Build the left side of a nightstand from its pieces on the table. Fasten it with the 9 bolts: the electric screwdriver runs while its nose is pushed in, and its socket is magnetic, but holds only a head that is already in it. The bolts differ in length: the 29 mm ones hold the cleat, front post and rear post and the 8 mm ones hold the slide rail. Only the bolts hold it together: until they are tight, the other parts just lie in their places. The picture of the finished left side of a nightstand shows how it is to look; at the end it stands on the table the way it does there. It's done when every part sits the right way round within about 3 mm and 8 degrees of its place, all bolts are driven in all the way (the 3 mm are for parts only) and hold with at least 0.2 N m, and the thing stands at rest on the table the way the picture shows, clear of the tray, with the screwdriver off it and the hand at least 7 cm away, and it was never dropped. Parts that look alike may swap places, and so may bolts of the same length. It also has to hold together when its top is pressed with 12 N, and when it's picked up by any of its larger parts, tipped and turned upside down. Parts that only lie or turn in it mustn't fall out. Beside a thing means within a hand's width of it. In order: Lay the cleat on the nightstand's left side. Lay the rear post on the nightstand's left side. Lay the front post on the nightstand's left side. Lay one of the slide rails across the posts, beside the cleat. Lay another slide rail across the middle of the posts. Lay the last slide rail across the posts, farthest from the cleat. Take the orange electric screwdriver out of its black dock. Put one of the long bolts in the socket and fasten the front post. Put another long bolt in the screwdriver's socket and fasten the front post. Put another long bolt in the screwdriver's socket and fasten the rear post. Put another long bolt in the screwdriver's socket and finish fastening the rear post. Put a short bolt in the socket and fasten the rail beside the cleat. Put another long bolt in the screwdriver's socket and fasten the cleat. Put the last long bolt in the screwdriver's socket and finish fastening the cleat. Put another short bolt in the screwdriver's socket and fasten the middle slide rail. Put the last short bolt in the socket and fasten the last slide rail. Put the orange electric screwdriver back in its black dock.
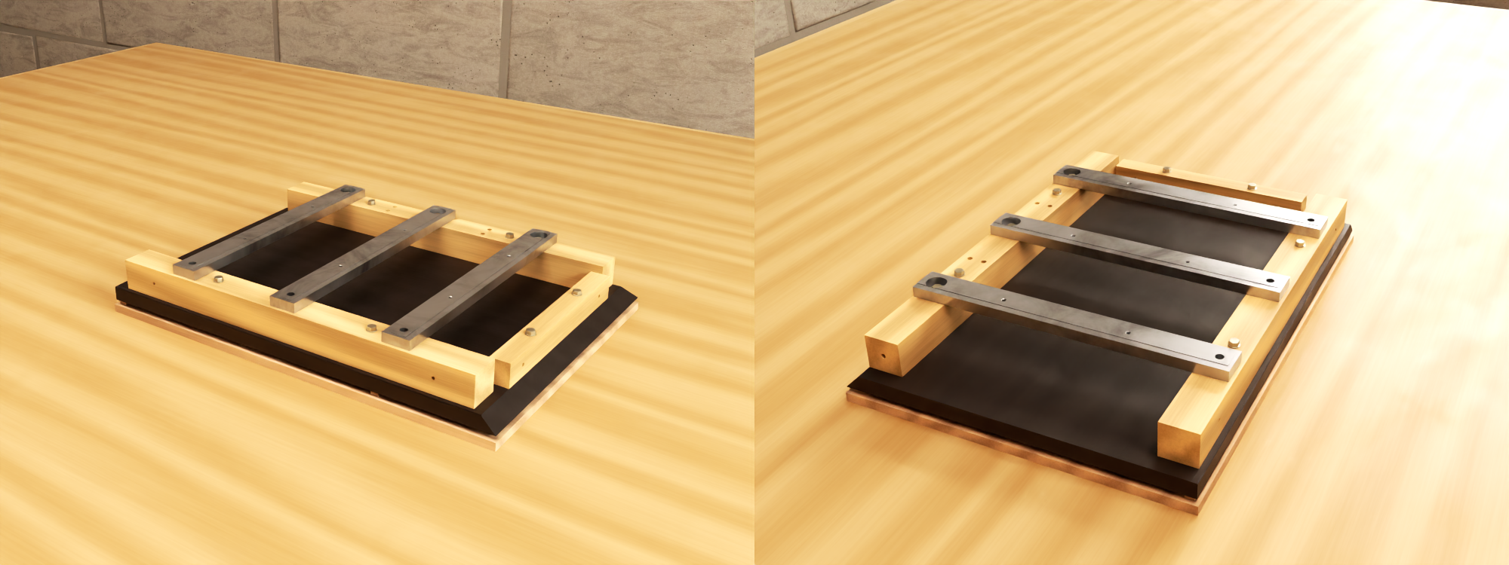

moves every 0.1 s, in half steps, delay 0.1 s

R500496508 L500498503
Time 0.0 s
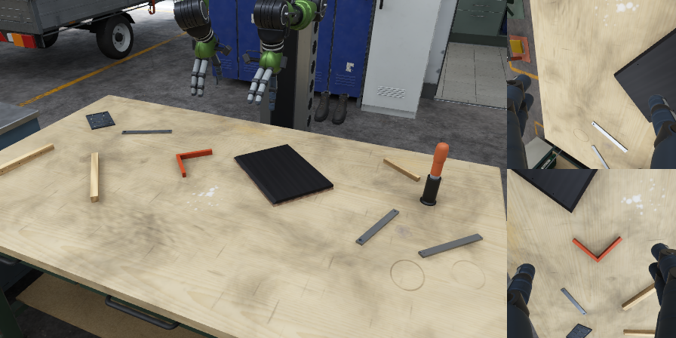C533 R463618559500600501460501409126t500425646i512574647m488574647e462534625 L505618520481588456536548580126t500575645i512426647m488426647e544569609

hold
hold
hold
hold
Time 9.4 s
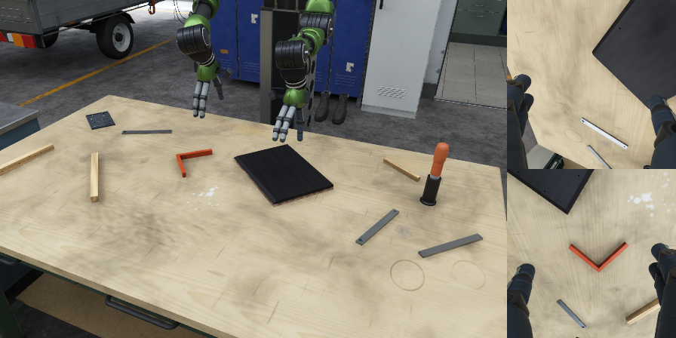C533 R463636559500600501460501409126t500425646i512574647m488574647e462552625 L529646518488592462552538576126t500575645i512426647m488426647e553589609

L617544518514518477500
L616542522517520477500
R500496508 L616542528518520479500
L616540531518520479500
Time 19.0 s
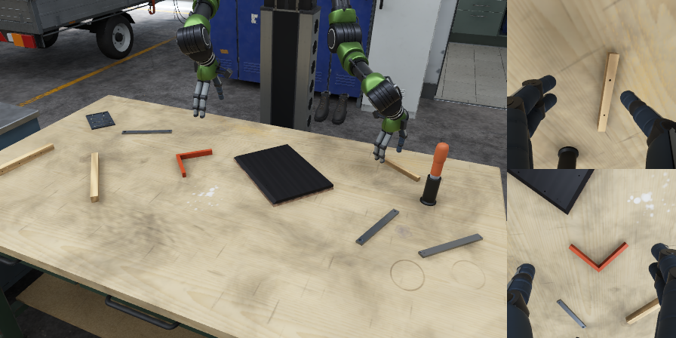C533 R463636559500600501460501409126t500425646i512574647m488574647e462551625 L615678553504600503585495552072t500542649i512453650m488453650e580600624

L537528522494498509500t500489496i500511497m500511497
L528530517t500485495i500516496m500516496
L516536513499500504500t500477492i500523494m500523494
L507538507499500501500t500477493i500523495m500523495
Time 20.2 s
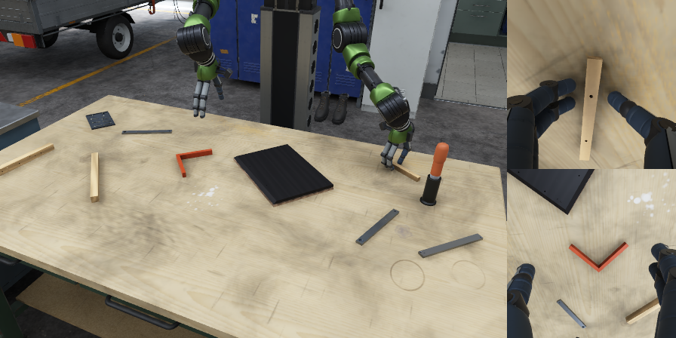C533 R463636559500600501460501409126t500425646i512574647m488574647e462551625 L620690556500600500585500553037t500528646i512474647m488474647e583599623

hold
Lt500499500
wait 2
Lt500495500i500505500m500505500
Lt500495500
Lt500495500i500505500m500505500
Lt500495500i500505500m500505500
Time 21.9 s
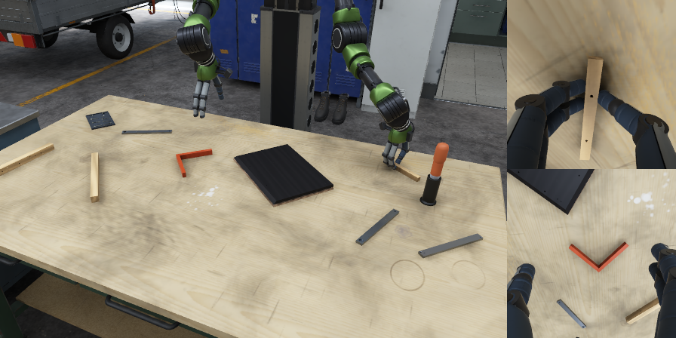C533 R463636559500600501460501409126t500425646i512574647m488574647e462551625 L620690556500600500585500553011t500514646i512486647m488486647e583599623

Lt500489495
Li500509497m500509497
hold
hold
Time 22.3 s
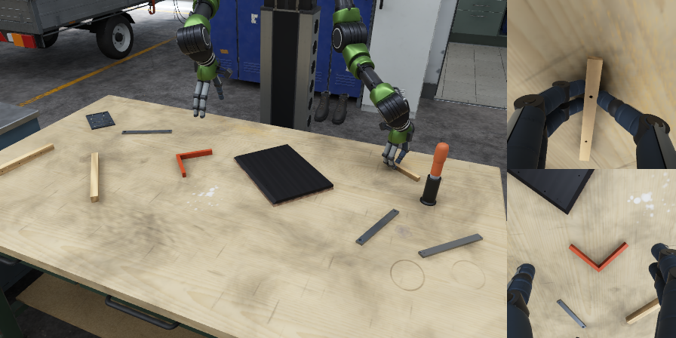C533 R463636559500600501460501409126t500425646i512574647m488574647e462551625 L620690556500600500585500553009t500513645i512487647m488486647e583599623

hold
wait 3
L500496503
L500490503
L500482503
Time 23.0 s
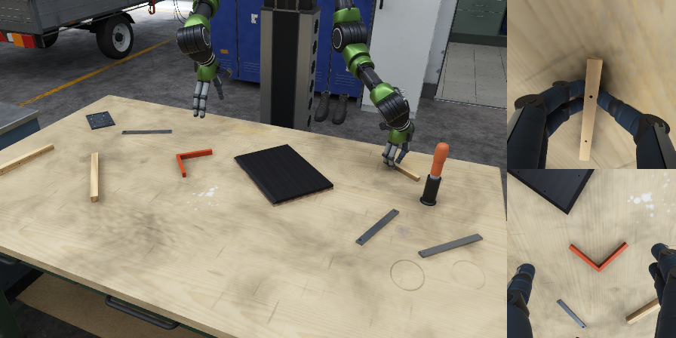C533 R463636559500600501460501409126t500425646i512574647m488574647e462551625 L620690556500600500585500553009t500513645i512487647m488487647e583599623

L500466503
L499454504
L494442503500502500500m500509496
L487438504500506500500
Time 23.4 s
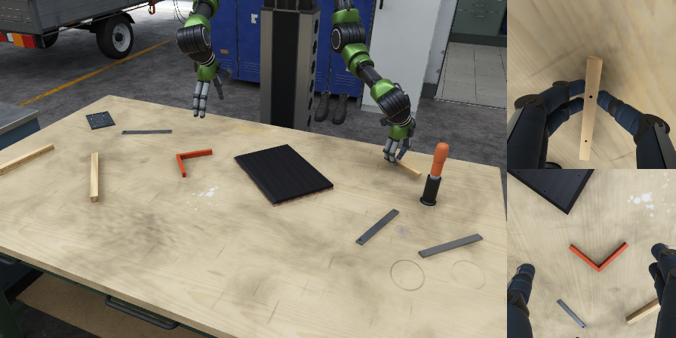C533 R463636559500600501460501409126t500425646i512574647m488574647e462551625 L620684556500600500585500553009t500513645i512487647m488487647e582601626

L472444509500512500500
L453454513500522500500
L432468517500532500500
L417478519500540503500
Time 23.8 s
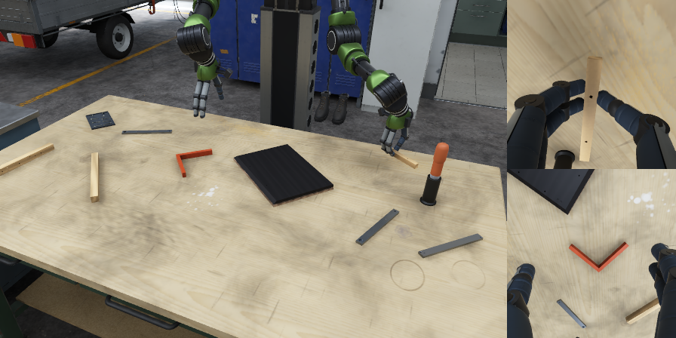C533 R463636559500600501460501409126t500425646i512574647m488574647e462551625 L614676557500600500590500544009t500513645i512487647m488487646e579604632

L405486522500544503500
L400488522500546503500t500491497
L398490523499546501500
L398492523499548501500
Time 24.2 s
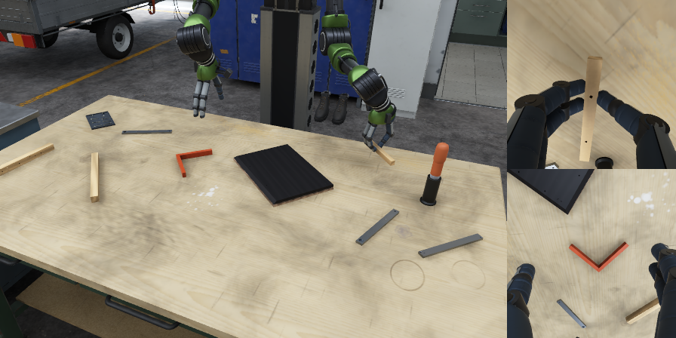C533 R463636559500600501460501409126t500425646i512574647m488574647e462551625 L599674560499600500598501521009t500513645i512487647m488487646e573608642

L398492523499548501500t500490496
L398490523501548501500
L400488522500548503500
L400488522500548503500
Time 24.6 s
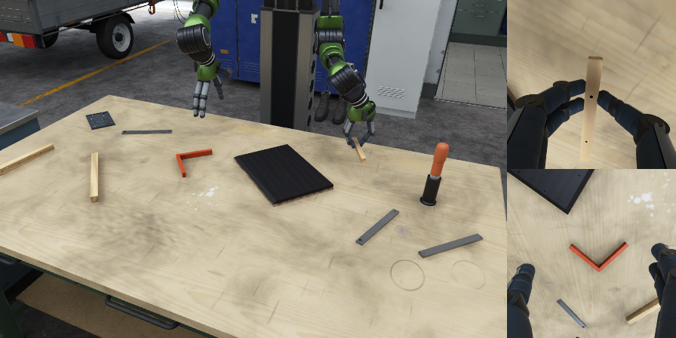C533 R463636559500600501460501409126t500425646i512574647m488574647e462551625 L583673563499600501600501494009t500513645i512487647m488487646e569610650

L400490524500548503500i500509496
L400490524500548503500
L397490524500548503500
L397490524499546501500
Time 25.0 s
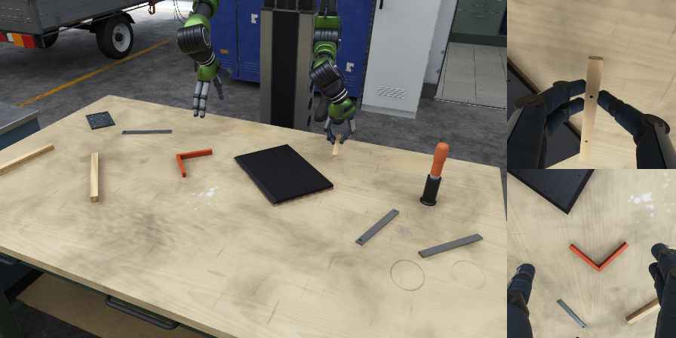C533 R463636559500600501460501409126t500425646i512574647m488574647e462551625 L567672567498600501595502468009t500513645i512487646m488487646e568611656

L398490523499546501500
L398490523500548503500
L398490523500548503500
L400490522500548503500
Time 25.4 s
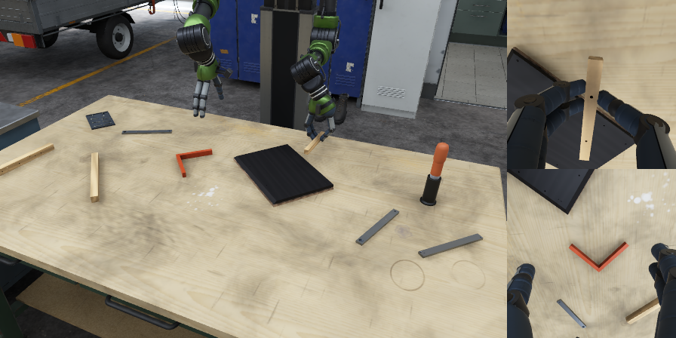C533 R463636559500600501460501409126t500425646i512574647m488574647e462551625 L550670570498600502583503444009t500513645i512487646m488487646e567611660

L398490523500548503500
L398488523500548503500
L400490524500548503500
L401490523500546503500
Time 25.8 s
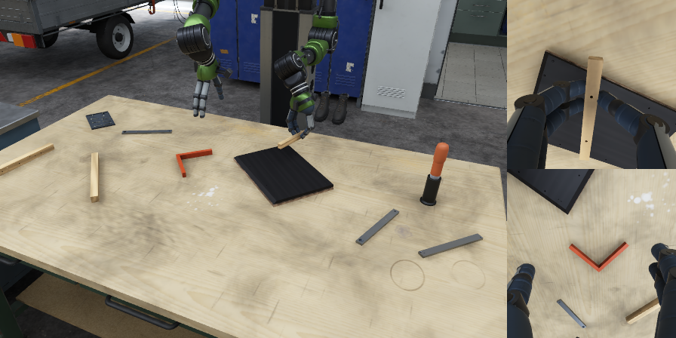C533 R463636559500600501460501409126t500425646i512574647m488574647e462551625 L534669573498600502566503425009t500513645i512487646m488487646e566611661

L405490522500544503500
L414490519500540503500
L429492514499534501500
L449494512500524500500
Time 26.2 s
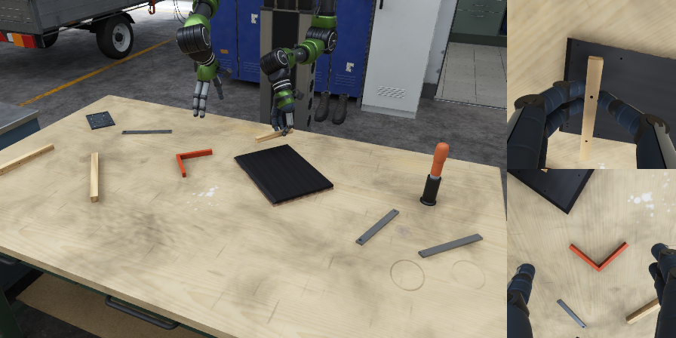C533 R463636559500600501460501409126t500425646i512574647m488574647e462551625 L520668576498600503547504412009t500513645i512487646m488487646e564611660

L470496507500514500500
L486498506
L494498503500502503500
hold
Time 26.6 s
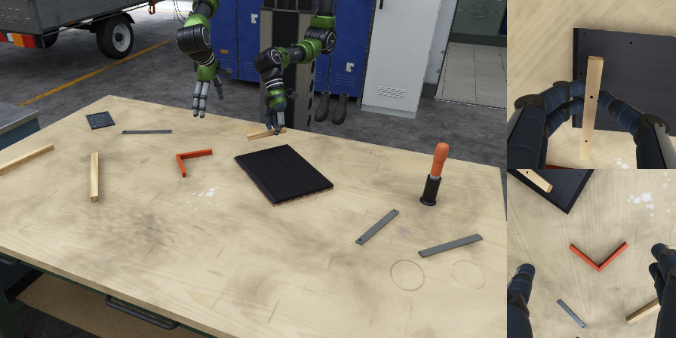C533 R463636559500600501460501409126t500425646i512574647m488574647e462551625 L516667576498600503541504409009t500513645i512487646m488487646e564611659

hold
hold
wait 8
L499504504
L497510508
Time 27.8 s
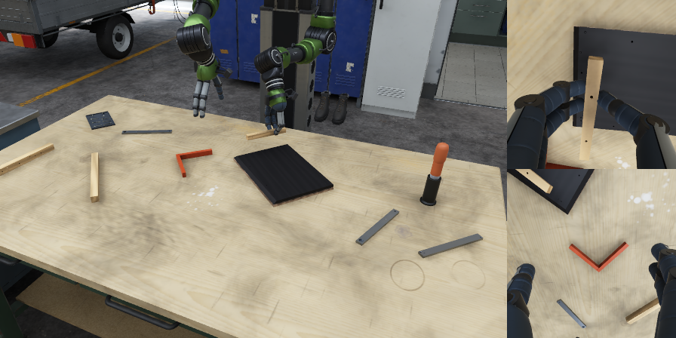C533 R463636559500600501460501409126t500425646i512574647m488574647e462551625 L516667576497600503541504409009t500513645i512487646m488487646e564611659

L492522514
L486536520500498497500
L483546523
L485550521499496499500
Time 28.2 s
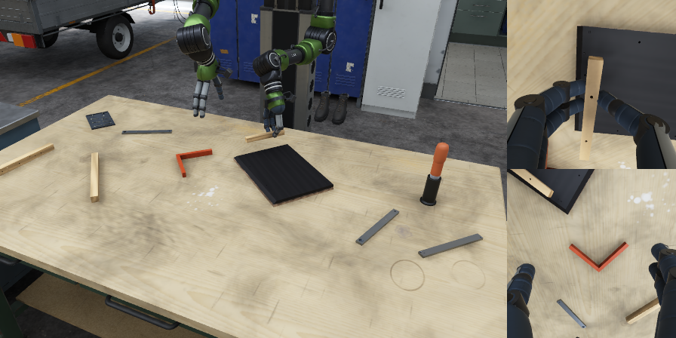C533 R463636559500600501460501409126t500425646i512574647m488574647e462551625 L515672579498600503542504409009t500513645i512487646m488487646e564611660

L489548517
L493544513
L496536507
L499530504500500500500
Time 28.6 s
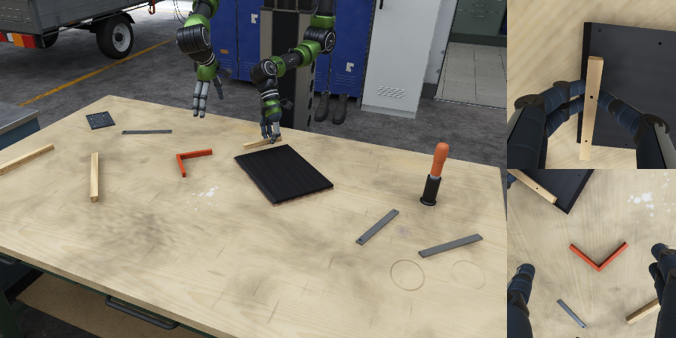C533 R463636559500600501460501409126t500425646i512574647m488574647e462551625 L513680581498600503543503410009t500513645i512487646m488487646e563611660

L500524503
L500518503
L500512503
hold
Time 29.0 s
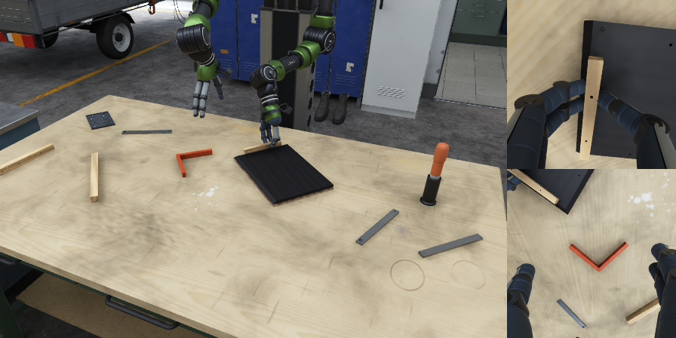C533 R463636559500600501460501409126t500425646i512574647m488574647e462551625 L513684581498600503543503410009t500513645i512487646m488487646e563611659

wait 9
L501498501
L501500501
L500502500
L500504500
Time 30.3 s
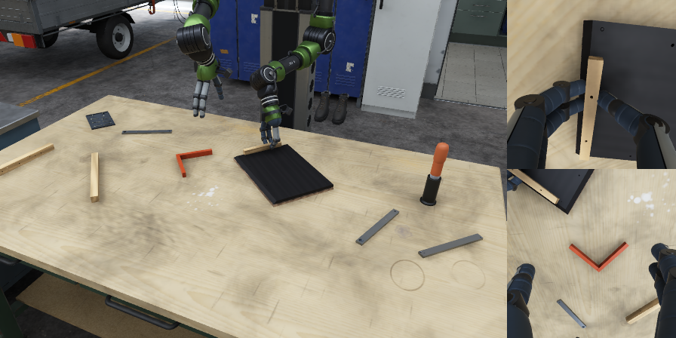C533 R463636559500600501460501409126t500425646i512574647m488574647e462551625 L513684581498600503543503410009t500513645i512487646m488487646e563611659

L500506500
L501506501
L500506503
hold
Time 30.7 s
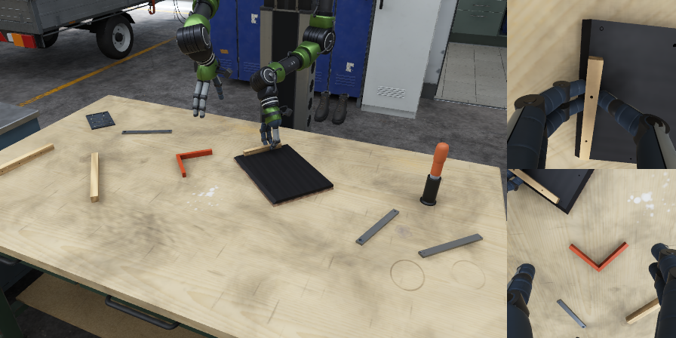C533 R463636559500600501460501409126t500425646i512574647m488574647e462551625 L513685581498600503543503410009t500513645i512487646m488487646e562611659

hold
Lm500508497
hold
Li500506498
hold
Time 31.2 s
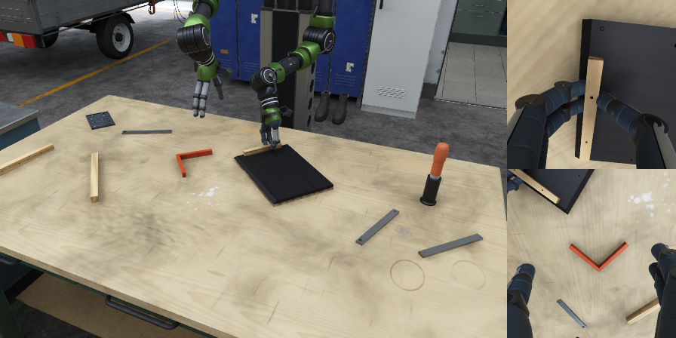C533 R463636559500600501460501409126t500425646i512574647m488574647e462551625 L513685581498600503543503410005t500511644i512489646m488489645e562611659

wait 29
L500500503500500497500
L500502503501500496500
L501502501
hold
L503502503
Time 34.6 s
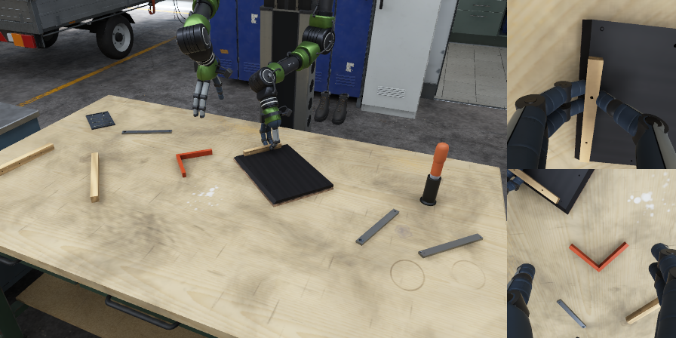C533 R463636559500600501460501409126t500425646i512574647m488574647e462551625 L513685581500600503543503410005t500511644i512489646m488489645e562611658

L501502504
hold
hold
L500502503
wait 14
L500504503t500495498i500504499m500504499
Lt500499500i500501500m500501500
Lt500501500i500499500m500499500
Lt500502500i500498500m500498500
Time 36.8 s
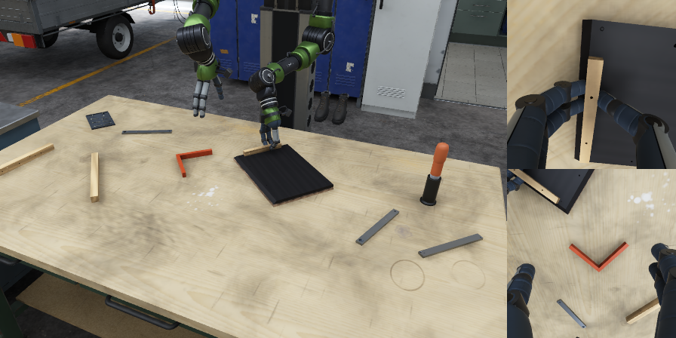C533 R463636559500600501460501409126t500425646i512574647m488574647e462551625 L513686581500600503543503410007t500512645i512488646m488488646e562611658

Lt500504500i500496500m500496500
Lt500507500i500494500m500494500
L501500501t500509501i500494500m500494500
Lt500509502m500496501
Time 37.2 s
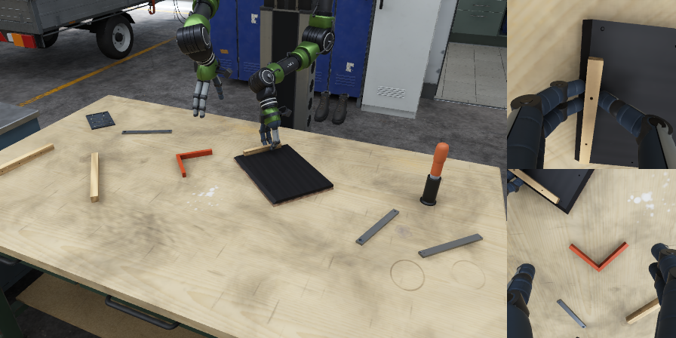C533 R463636559500600501460501409126t500425646i512574647m488574647e462551625 L513686581500600503543503410016t500516644i512483646m488483646e562611658

Lt500508502i500497501m500497501
Lt500507502
Lt500511501i500495500m500495500
L501500501t500511501i500495500
L501494501t500513501i500494500m500494500
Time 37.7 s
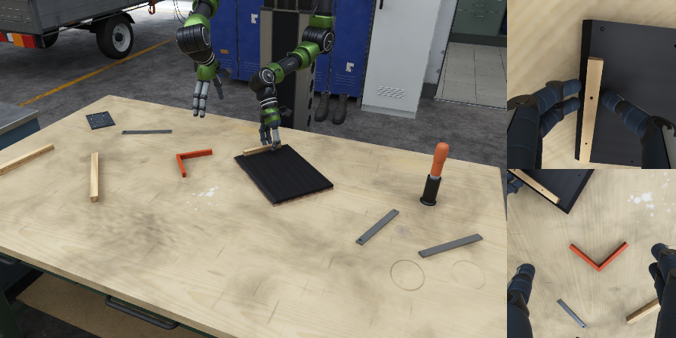C533 R463635559500600501460501409126t500425646i512574647m488574647e462551625 L513686581500600503543503410027t500523645i512479646m488479647e562611658

L501478501t500511501i500495500m500495500
L500460503t500510501i500495500m500495500
L500440503t500501500i500496500m500496500
L500432503t500496500
